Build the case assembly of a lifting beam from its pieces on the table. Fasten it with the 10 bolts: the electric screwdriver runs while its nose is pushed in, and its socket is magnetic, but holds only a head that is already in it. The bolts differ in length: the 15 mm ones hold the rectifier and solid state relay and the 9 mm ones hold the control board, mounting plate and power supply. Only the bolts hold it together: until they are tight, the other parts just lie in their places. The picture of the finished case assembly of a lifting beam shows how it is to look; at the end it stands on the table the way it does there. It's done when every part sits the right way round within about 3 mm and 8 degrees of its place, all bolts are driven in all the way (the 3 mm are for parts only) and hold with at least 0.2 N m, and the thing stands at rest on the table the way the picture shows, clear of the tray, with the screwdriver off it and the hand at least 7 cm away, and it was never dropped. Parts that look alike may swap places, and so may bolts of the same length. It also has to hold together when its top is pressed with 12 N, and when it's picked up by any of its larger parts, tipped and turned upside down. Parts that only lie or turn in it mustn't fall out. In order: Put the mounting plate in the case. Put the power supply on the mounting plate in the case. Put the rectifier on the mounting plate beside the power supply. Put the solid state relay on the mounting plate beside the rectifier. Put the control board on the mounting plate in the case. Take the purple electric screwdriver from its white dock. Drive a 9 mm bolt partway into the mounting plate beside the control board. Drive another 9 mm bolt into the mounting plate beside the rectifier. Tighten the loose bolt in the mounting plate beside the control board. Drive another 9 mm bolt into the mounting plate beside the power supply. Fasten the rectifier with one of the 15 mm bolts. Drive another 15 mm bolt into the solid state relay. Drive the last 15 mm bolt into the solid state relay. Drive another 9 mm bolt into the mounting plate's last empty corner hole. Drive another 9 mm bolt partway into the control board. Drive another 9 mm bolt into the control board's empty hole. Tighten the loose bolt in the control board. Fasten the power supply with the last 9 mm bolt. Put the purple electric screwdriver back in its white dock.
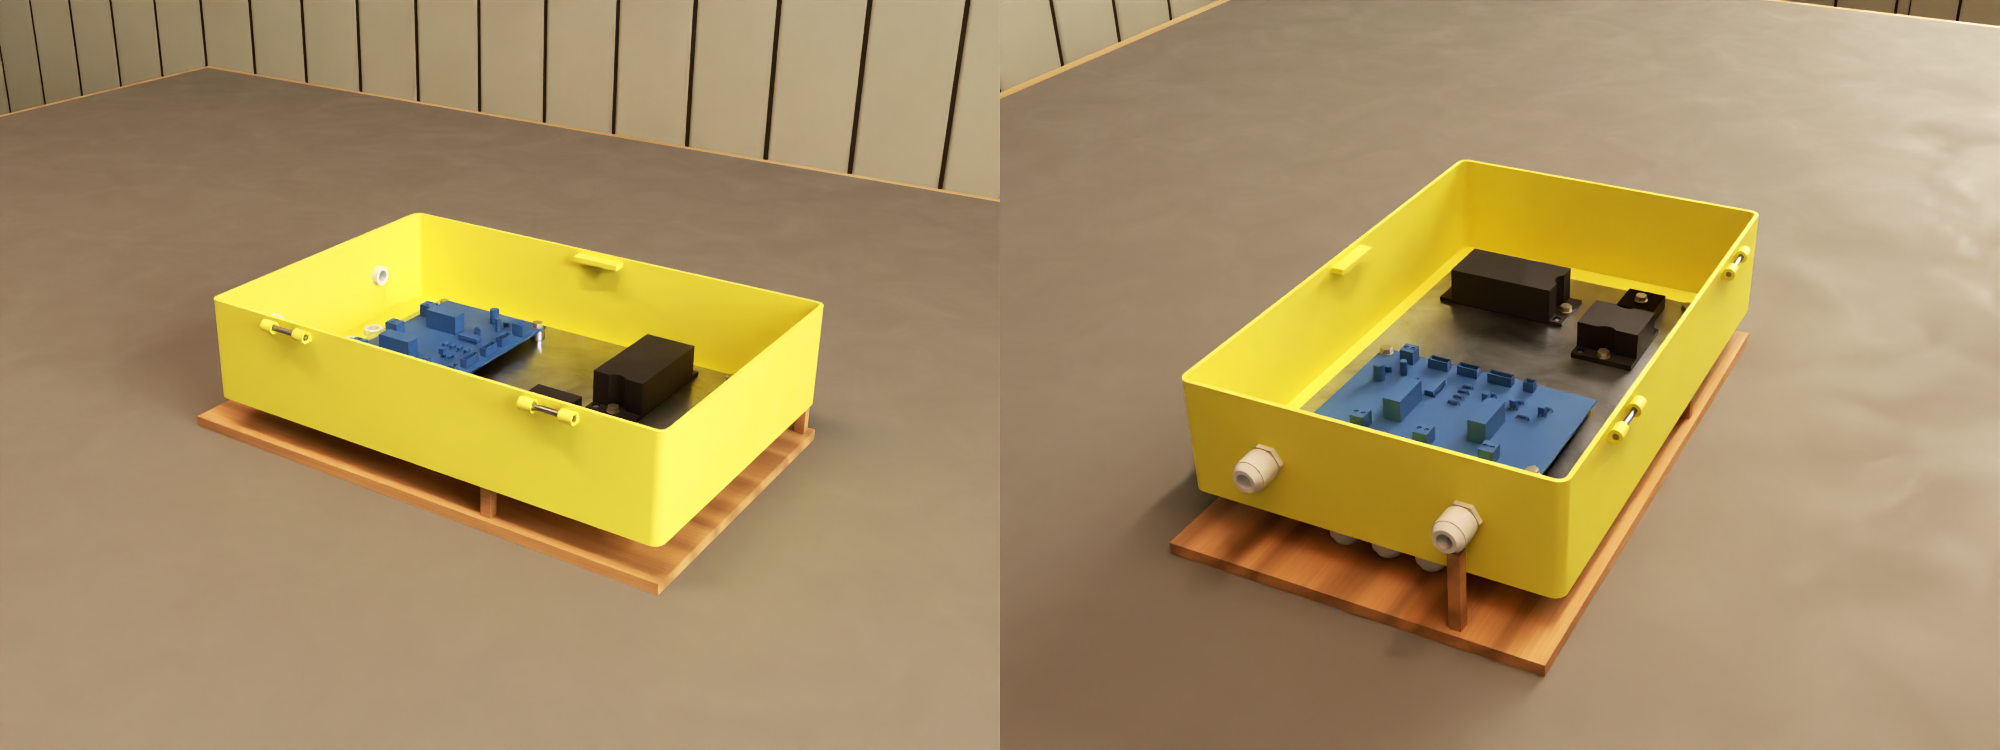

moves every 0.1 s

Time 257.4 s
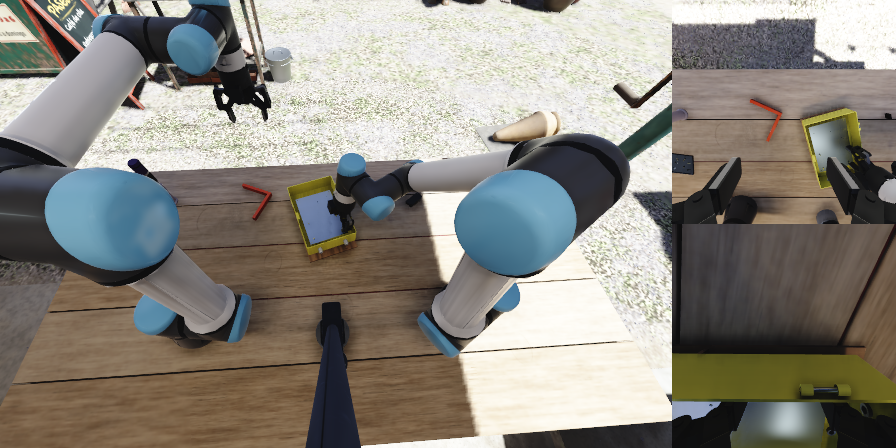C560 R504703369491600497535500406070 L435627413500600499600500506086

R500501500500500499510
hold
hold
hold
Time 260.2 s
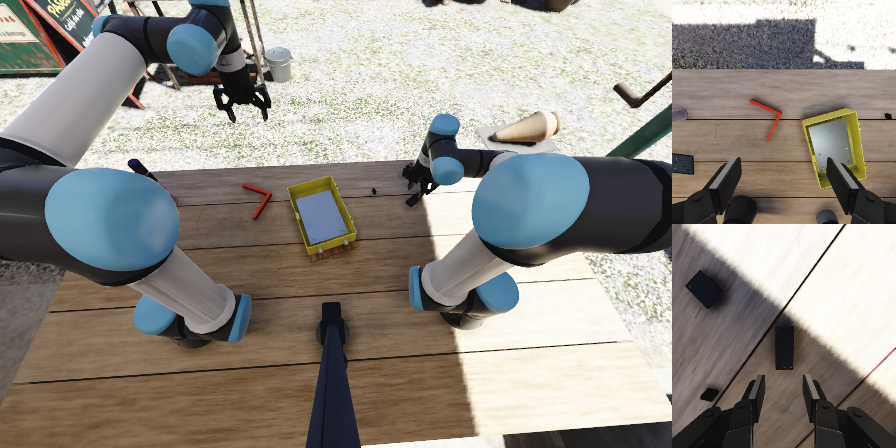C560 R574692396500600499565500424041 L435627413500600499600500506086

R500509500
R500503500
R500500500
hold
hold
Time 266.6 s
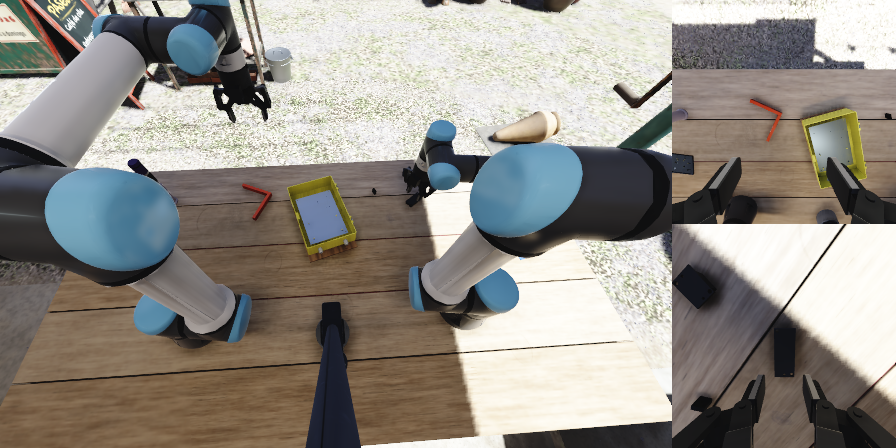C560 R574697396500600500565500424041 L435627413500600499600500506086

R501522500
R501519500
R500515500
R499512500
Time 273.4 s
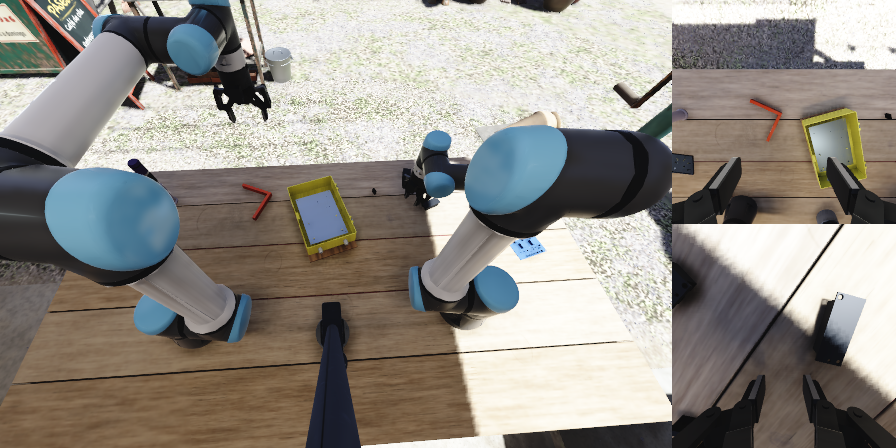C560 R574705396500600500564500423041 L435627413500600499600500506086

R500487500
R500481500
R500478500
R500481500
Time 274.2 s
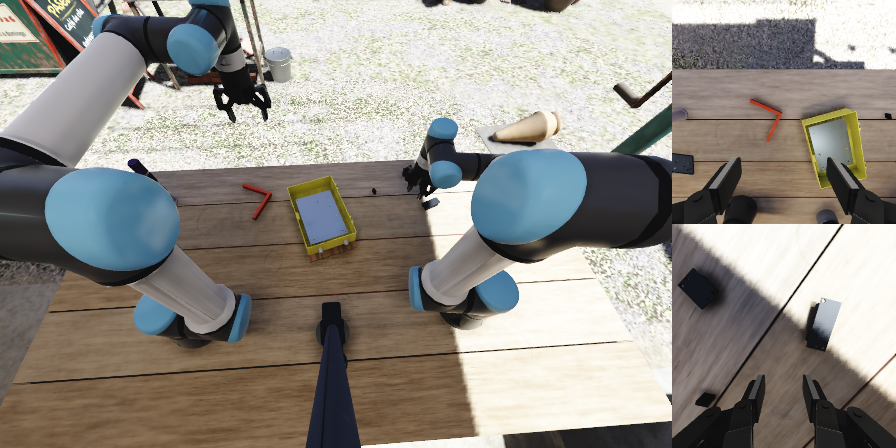C560 R574694396500600500564500423041 L435627413500600499600500506086

hold
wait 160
R504501499500501500500
R511504497500504500500
R520508495500508500500
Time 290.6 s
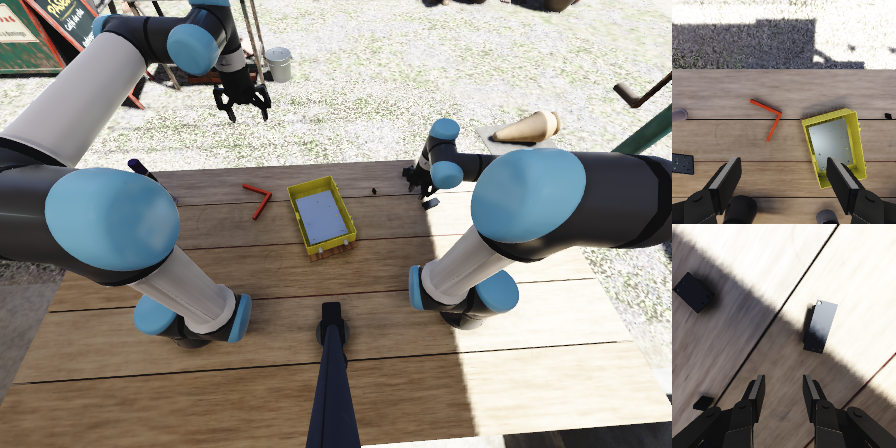C560 R576694395500600500562500422041 L435627413500600499600500506086

R528511494500512500500
R529511494500512500500
R523508495500509500500
R514505496500505499500
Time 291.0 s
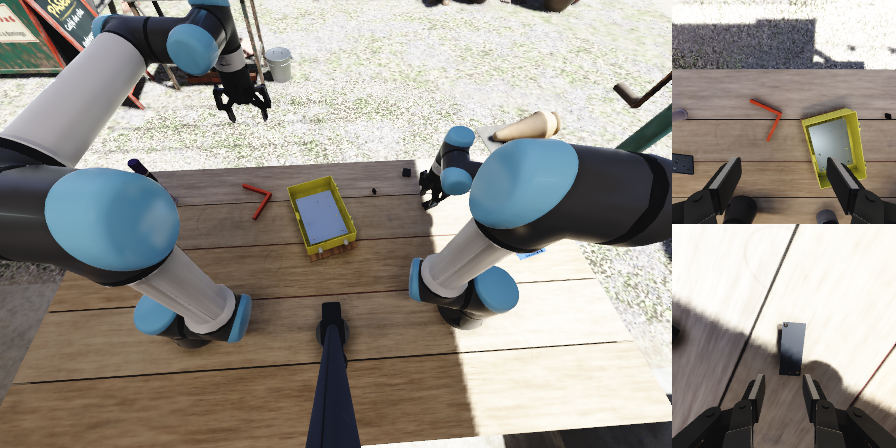C560 R588699393499600500549500413041 L435627413500600499600500506086

R506502499
hold
hold
hold
hold
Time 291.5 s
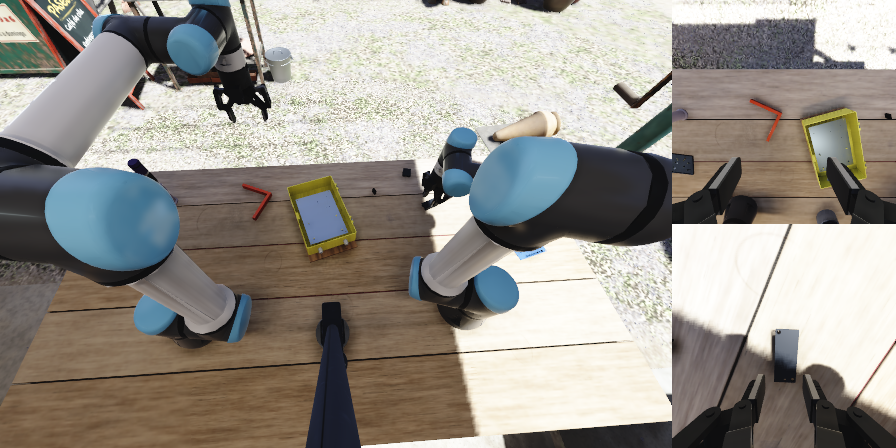C560 R589699393500600500547500412041 L435627413500600499600500506086

hold
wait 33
R500504499500502500500
R501511499500504500500
R502515500500504500500
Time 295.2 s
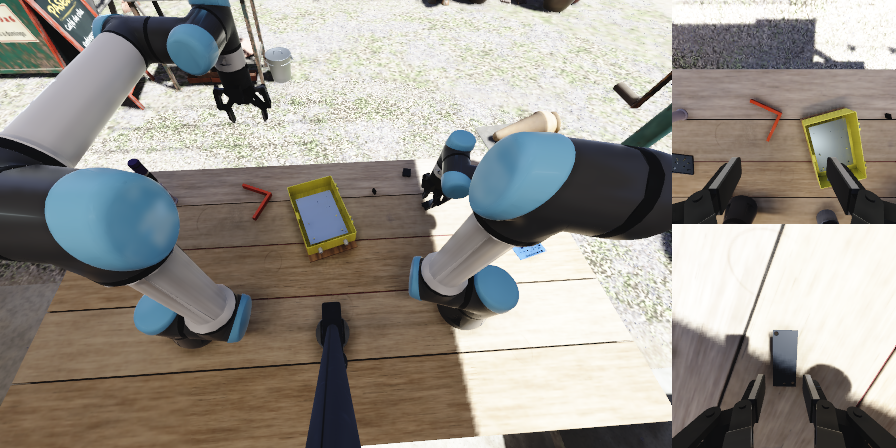C560 R590702392500600500544500410041 L435627413500600499600500506086

R501515500
R500513500
R500511500
R500507500
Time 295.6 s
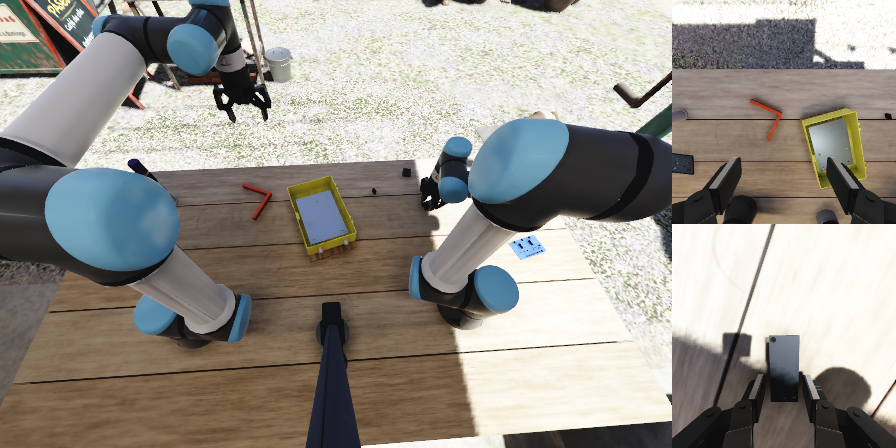C560 R590708392500600500543500410041 L435627413500600499600500506086

hold
hold
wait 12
R500500500500500500460
hold
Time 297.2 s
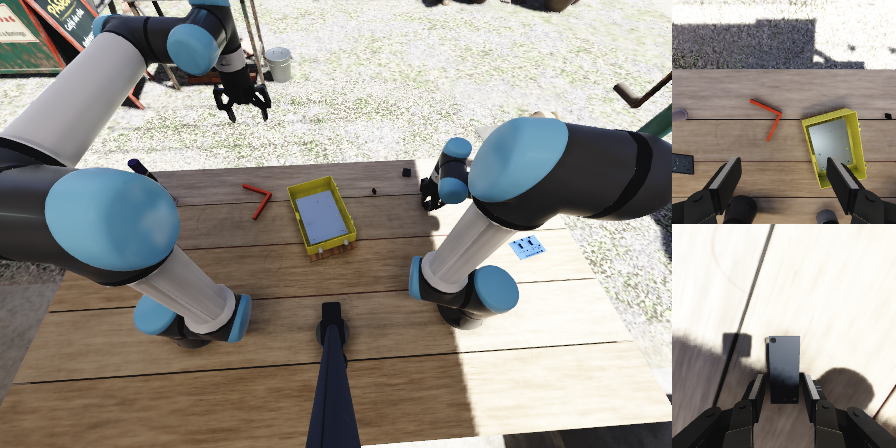C560 R590708393500600500543500410038 L435627413500600499600500506086

hold
hold
hold
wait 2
R500497500
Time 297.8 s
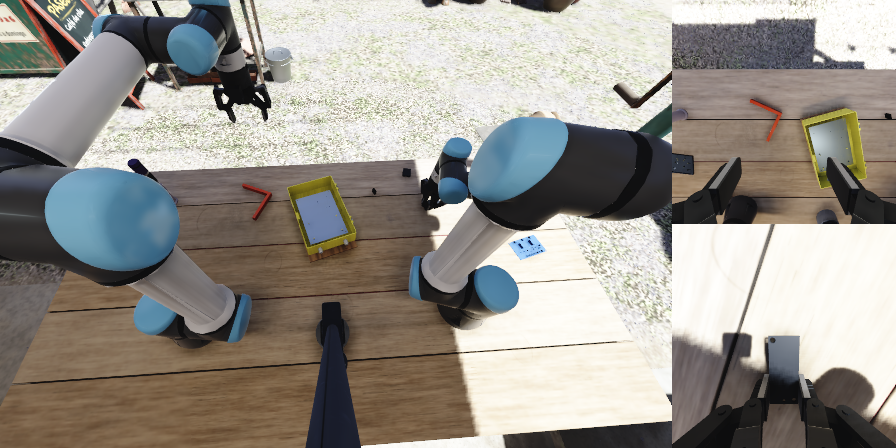C560 R590708393500600500543500410028 L435627413500600499600500506086

R500494500
R500493500
R500493500
hold
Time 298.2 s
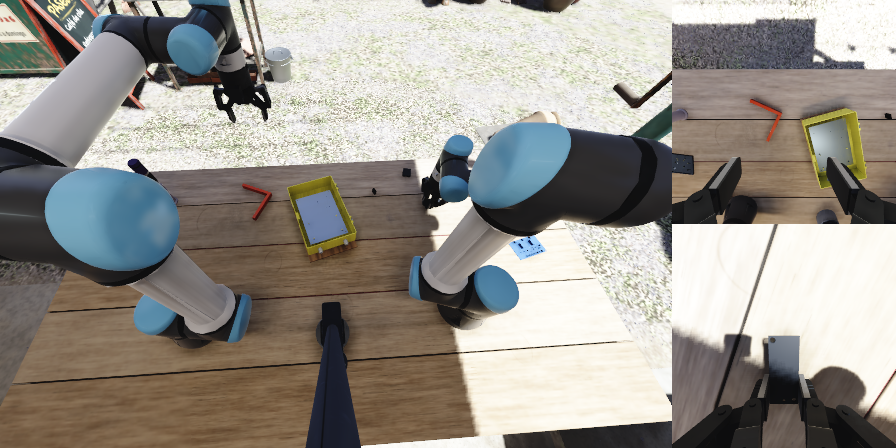C560 R590705392500600500543500410028 L435627413500600499600500506086

hold
hold
hold
R500499500
hold
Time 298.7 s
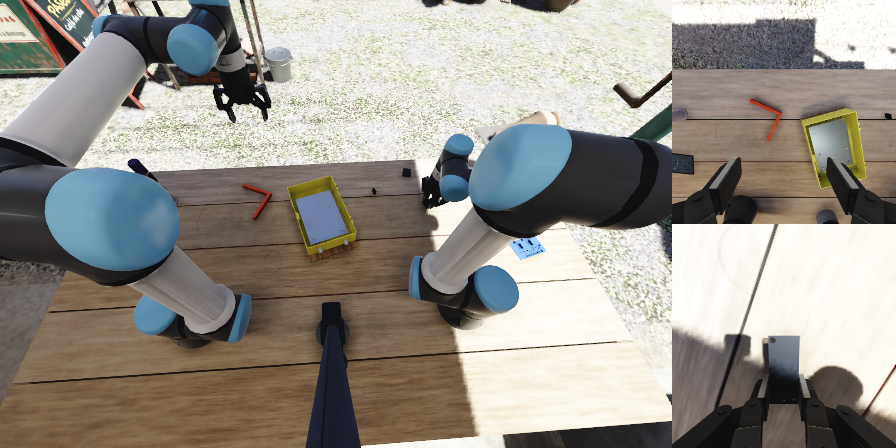C560 R590705392500600500543500410028 L435627413500600499600500506086

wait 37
R500499500 L501501499
R500493500 L506505494501501500500
R497487500 L512509489504503499488
R489484500499499501500 L519514484512509497500
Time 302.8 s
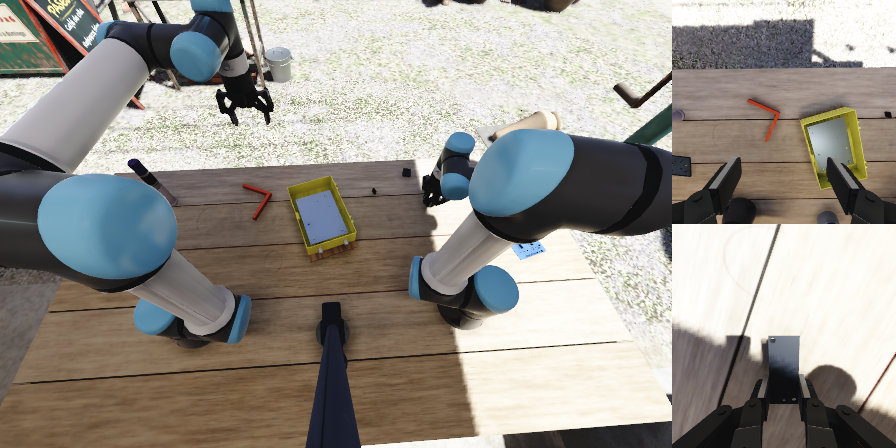C560 R589702392500600500543500410028 L437629410501600502600499504086

R480483500496496503500 L523518480519514496475
R471482499491489507500 L525518477524517495500
R465483499487483512500 L526518477527519495462
R466484498484481515500 L526518478528520495500
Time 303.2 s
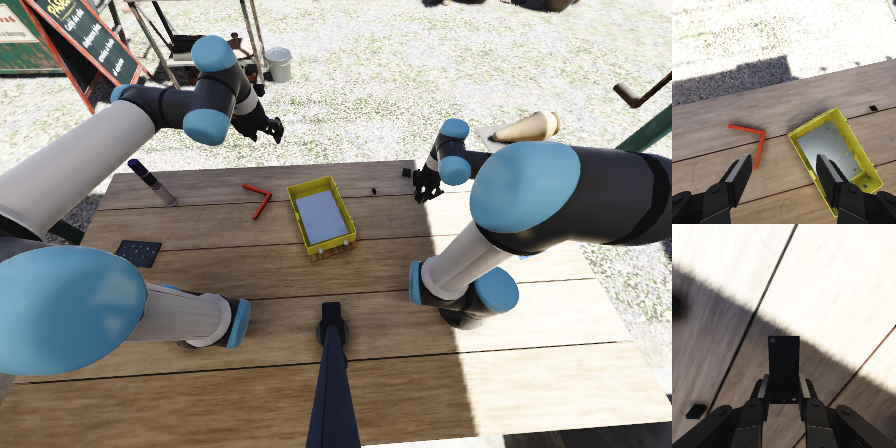C560 R577694392492599488557495418028 L448637401511594532598496479053

R469485498483481516500 L526518478528520496487
R470486498483482518500 L526517477528519497500
R470486498483483519500 L526517477528519497500
R469486498483483520500 L527519478529519497500
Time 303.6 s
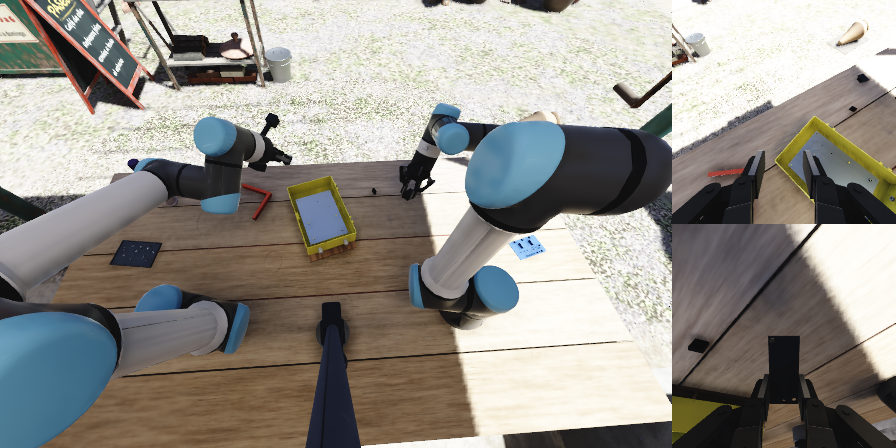C560 R564688391476589461578494438028 L459645392528574561587506452041

R468486498483484521500 L527519478529518497500
R467485498483486521500 L526518478529517497500
R466485498483488522500 L526517478529517498500
R465485498482490523500 L526518478527515498500
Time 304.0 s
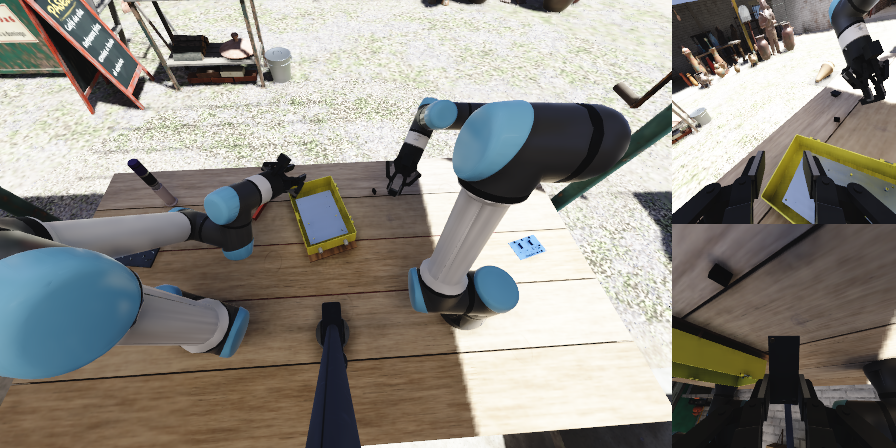C560 R550681390464567436590507457028 L471652382548543577574528438041

R464484498481491524500 L527519478525513498500
R462483499481493524500 L526518484517509498500
R460482499481496525500 L523516493509505498500
R457480500480499525500 L520512504
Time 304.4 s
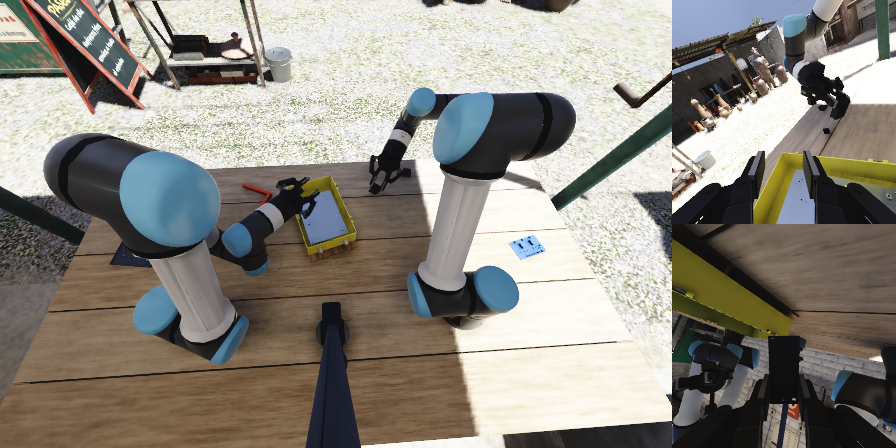C560 R533674389455534418588528463028 L481659375558523578566543439042

R456478501480502524500 L517508512
R452477500480505523500 L513506515
R452478500480507521500 L510504513
R453480500483508516500 L506502508
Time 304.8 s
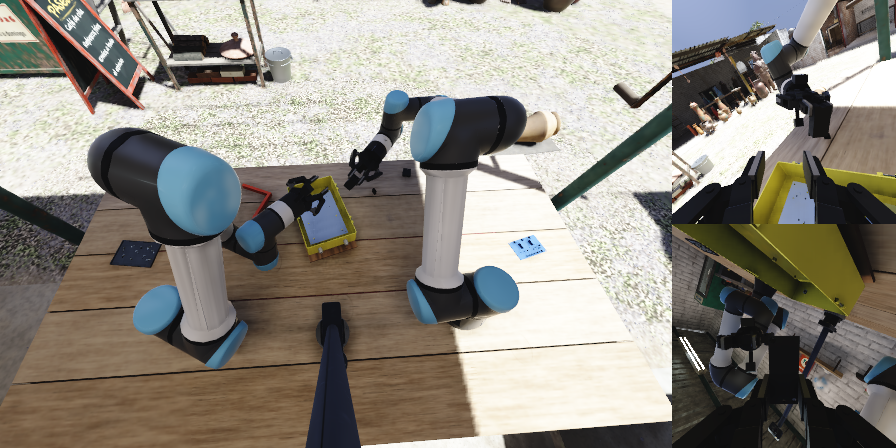C560 R513664389446495416575543449028 L487662381559521578566543438042

R457482501487508510500
R467486501493506505500
R478492500496503503500
R489496500
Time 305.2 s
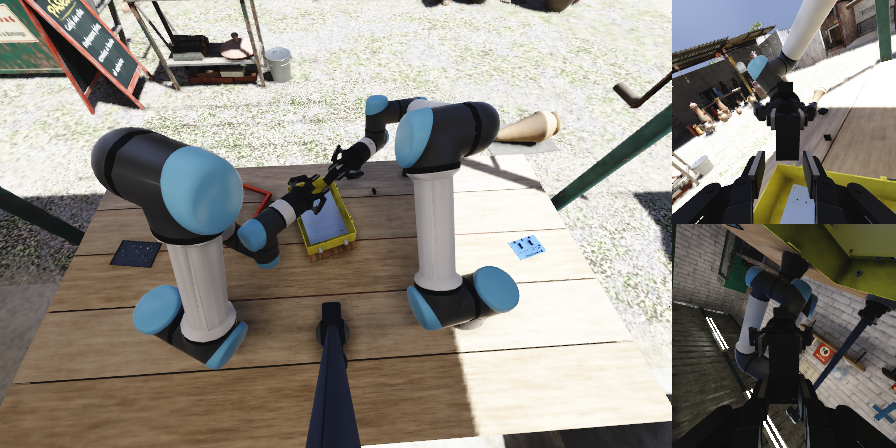C560 R498657389441480421567543439028 L488662381559521578566543438042

hold
hold
hold
hold
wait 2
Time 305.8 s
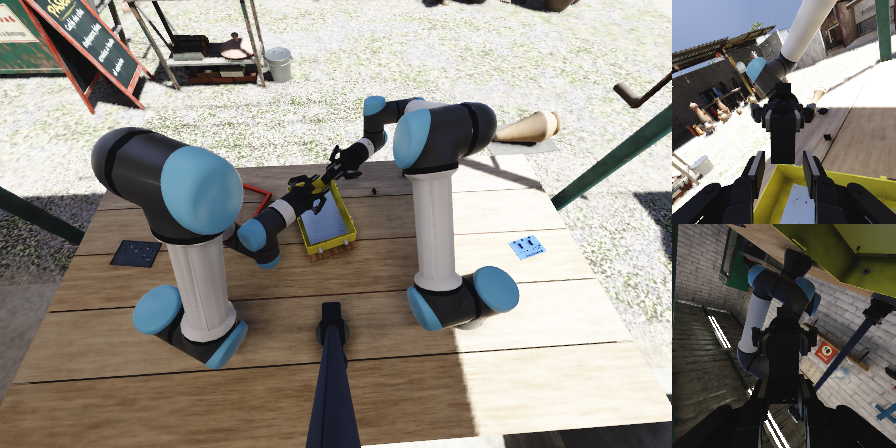C560 R497657389441479422566543439028 L488662381559521578566543438042

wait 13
L500500501
L503501505
L507502509
L507502510
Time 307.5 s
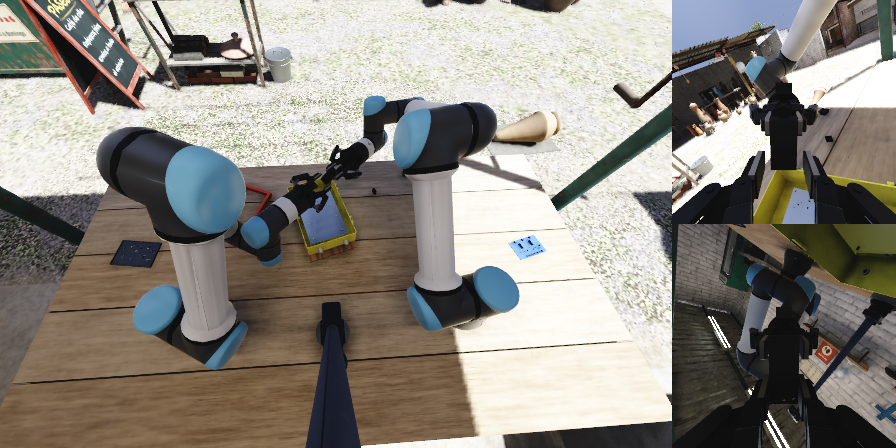C560 R497657389441479422566543439028 L489663384559521578566543438042

L506501508
L504500505
hold
hold
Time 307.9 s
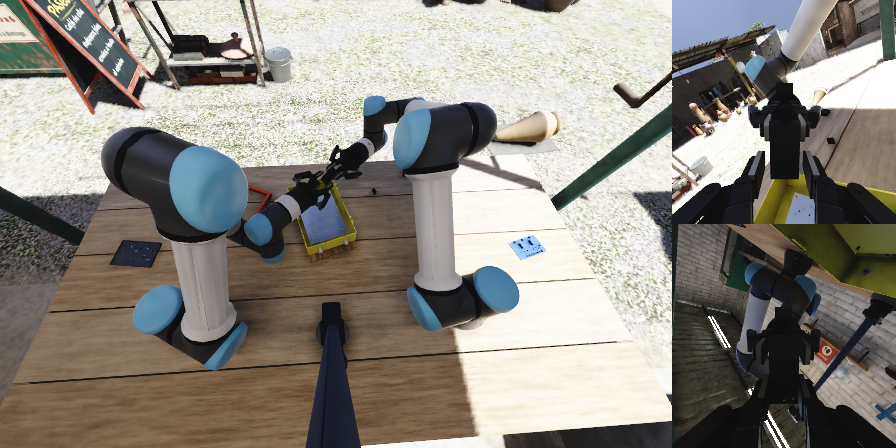C560 R497657389441479422566543438028 L491663386559521578566543438042

L500501499500500500460
hold
L500500500
hold
hold
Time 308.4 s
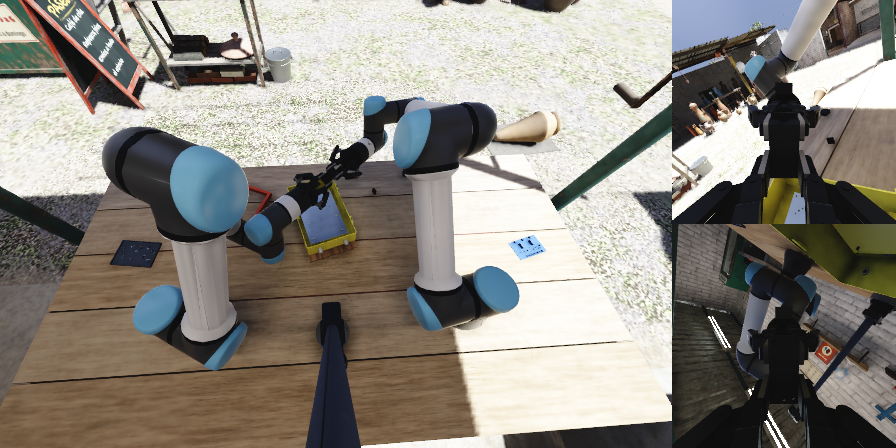C560 R497657389441479422566543438028 L491663386559521578566543438027

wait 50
R500500500500500500515
R500500500500500500513
hold
hold
hold
hold
hold
hold
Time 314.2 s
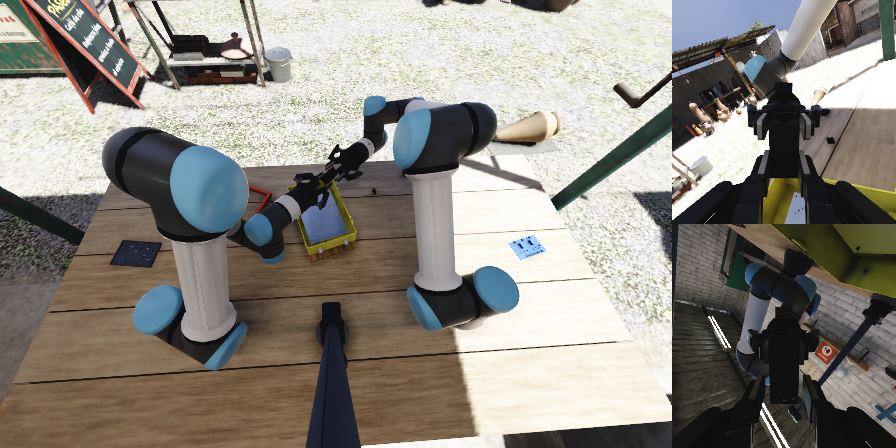C560 R497657389441479422566543438041 L491663386559521578566543438027

hold
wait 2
R503501504
R507503510
R513505512501499500500
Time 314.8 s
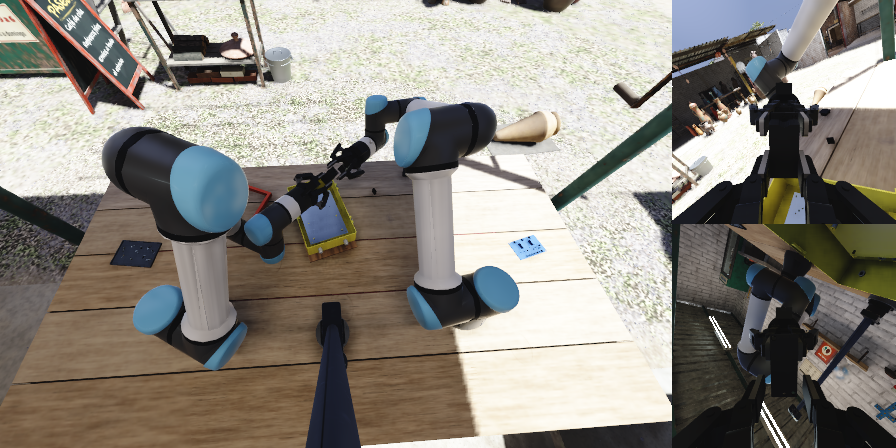C560 R499658391441479422566543439041 L491663386559521578566543438027

R519508510502498500493
R526511506508492500500 L497503501499500502500
R531515502515484500487 L493507502496499504500
R532516498520480498500 L491511503491499508500
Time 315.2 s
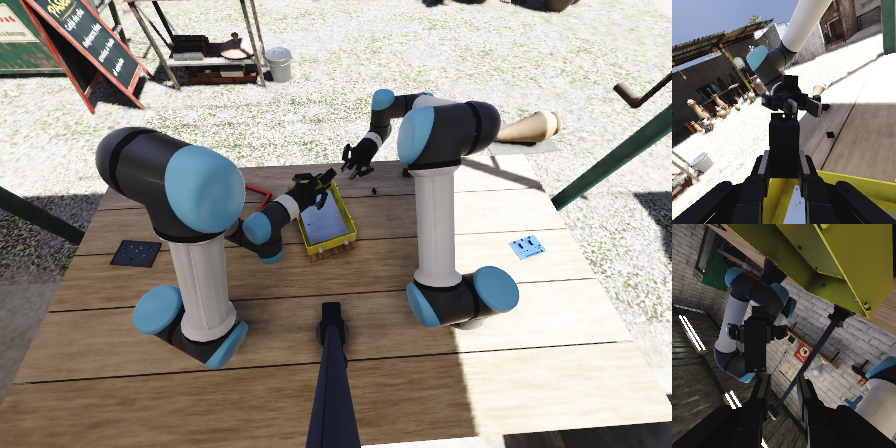C560 R511664394454492411574551457027 L489665386557527577565543437027

R531518497523479495492 L490512504486498512500
R531518500525480493500 L489513503481498516500
R529518505526481491500 L488514502479498518500
R526519511528483489500 L488514501478499519500
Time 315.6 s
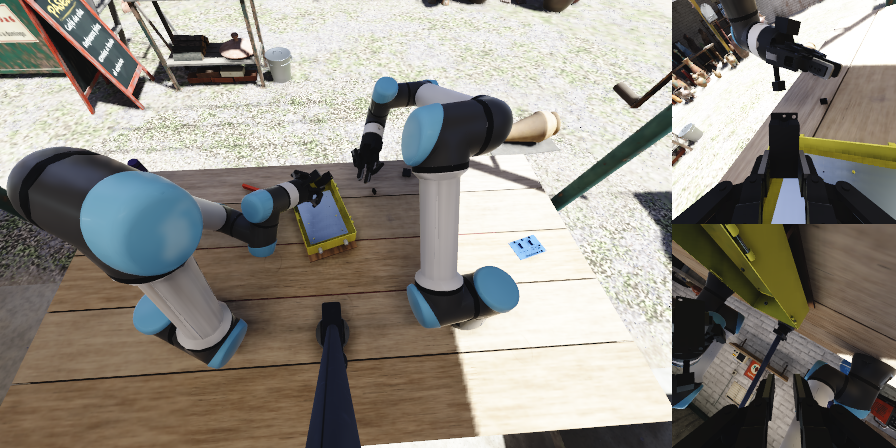C560 R525672395481529406587550498020 L484672388546558567557539427027

R522519516528485489500 L488513500478500519500
R518518521529488488500 L487512500479500519500
R513517524530490487500 L487512500479501518500
R510515526530492486500 L488512500478502518500
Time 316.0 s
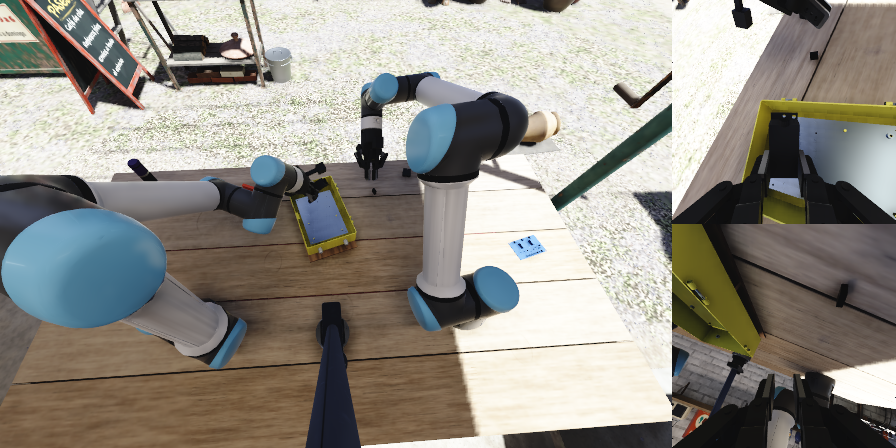C560 R532680404504566425592528529020 L479677388527586543546528416027

R508515528530494486500 L488512500478503517500
R506516528527496489500 L488513500477504516500
R506518527522498491500 L488514500477504516500
R506517519514499495500 L489517500480504513500
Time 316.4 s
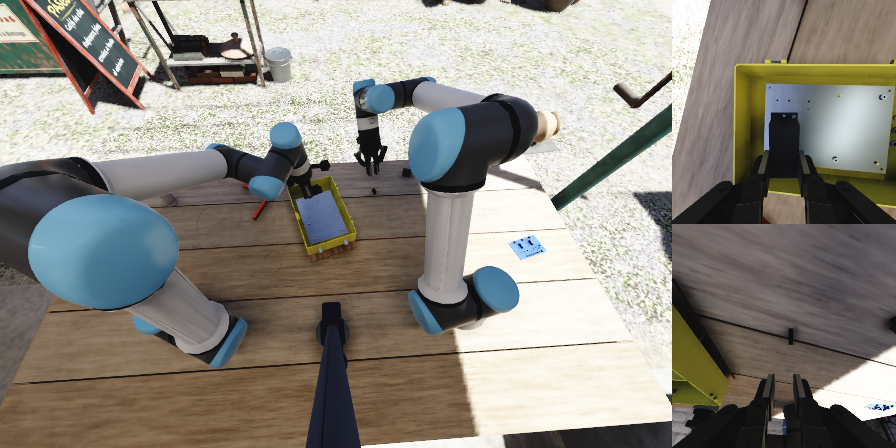C560 R535687416518585451593502538020 L474683389507599512537508407027

R504516510 L489521501485503510500
R503514501 L492523501491502506500
R503514495501500499500 L495523501496501503500
R502509495 L497520500
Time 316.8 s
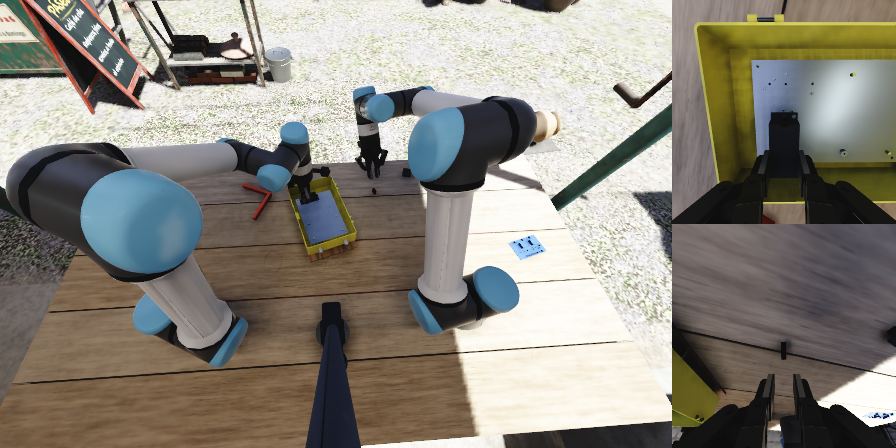C560 R537693416519586453593500538020 L471693389499600499534499406027

L499517500
R500500500 L500511500
hold
hold
hold
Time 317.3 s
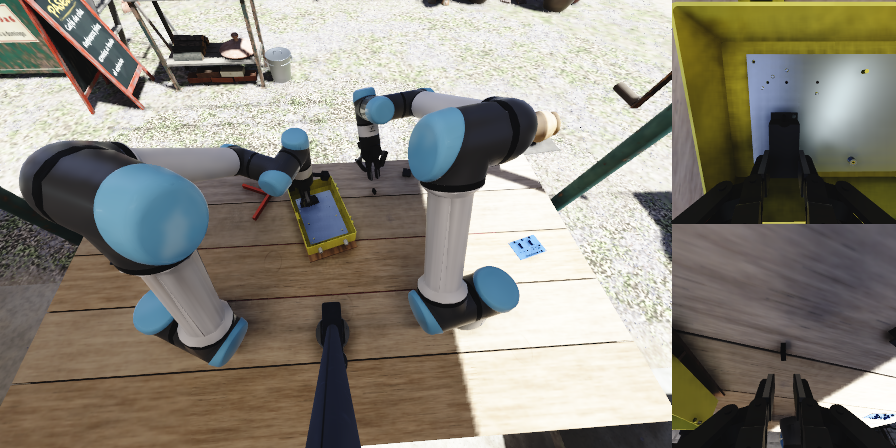C560 R537693416519587454592500538020 L471697389499600500534500406027

L500500500
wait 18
L500501500
L500503500
L500504500
L500504500
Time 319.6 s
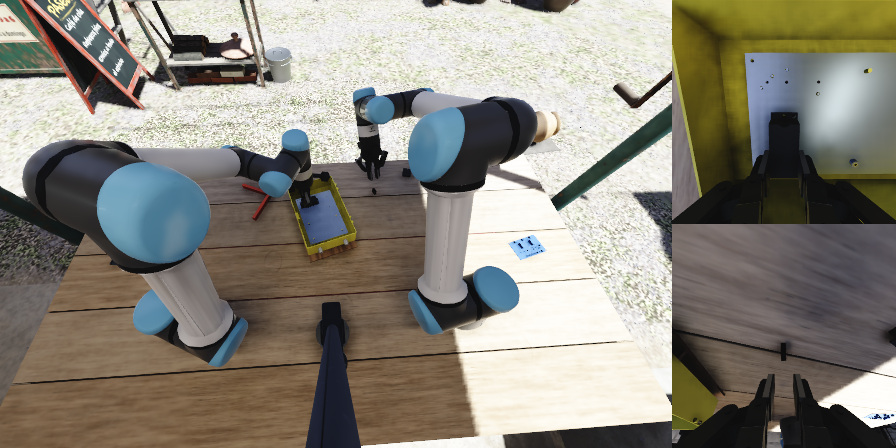C560 R537693416519587454592500538020 L471698389499600499534500406027

L500503500
L500503500
L500503500
L500503500
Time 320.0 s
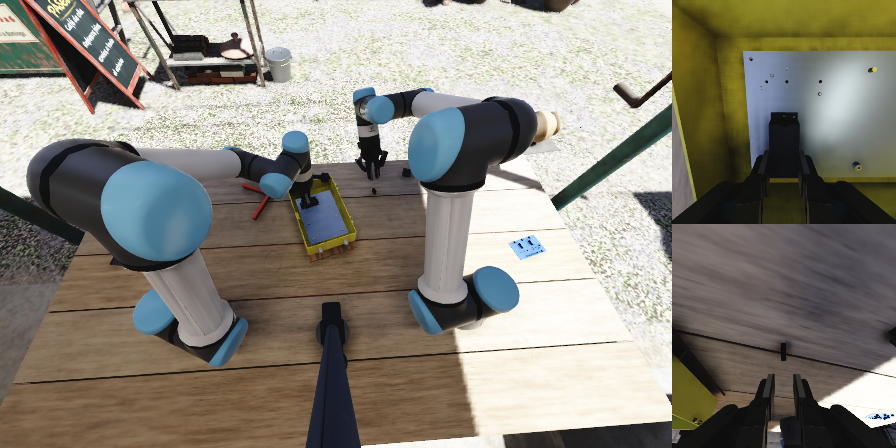C560 R537693416519587454592500538020 L471699389499600500534500406027

L500503500
L500500500
hold
hold
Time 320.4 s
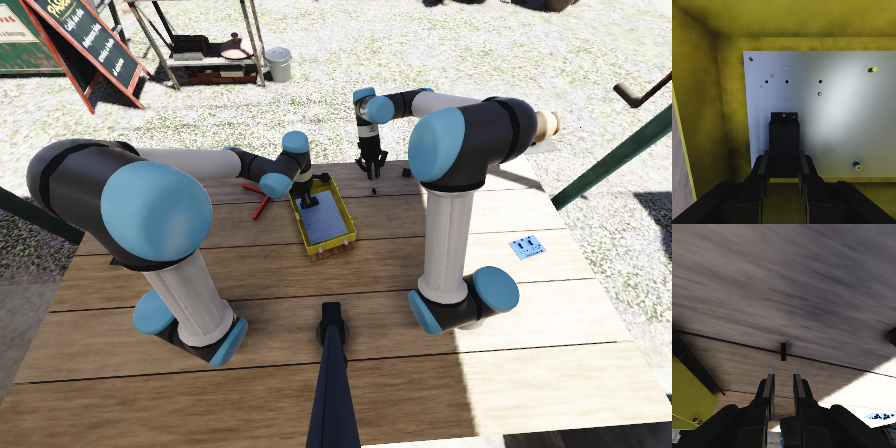C560 R537693416519587454592500538020 L471699389499600500534500406027

hold
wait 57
R500501500 L500500500500500500515
R501509498500499500500 L500500500500500500507
R501517495500498500500
